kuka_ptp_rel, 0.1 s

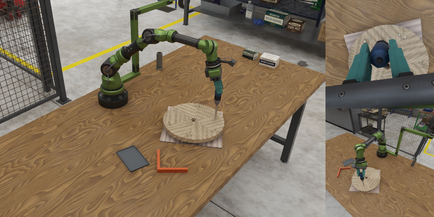R joints -26 44 -27 50 0 88 129, 578 165 241, 26 16 -95, 50 -86 -1, 31. Camera 1272 -1065 1079, -53 63 -57, 76 65 2

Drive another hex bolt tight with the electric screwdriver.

PTP_REL {A1 -1.27, A2 -0.95, A3 0.23, A4 1.68, A5 0.04, A6 -1.00, A7 -0.02}
GRIP(0.0)
